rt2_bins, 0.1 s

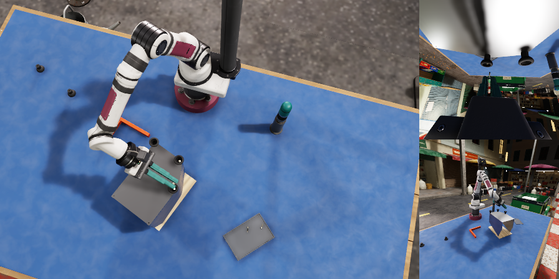R 397 56 247, 14 76 -63, -98 18 0, 6. Camera 560 228 1307, -29 -10 -95, -29 96 -1

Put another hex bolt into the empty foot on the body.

0 119 114 127 139 127 128 244
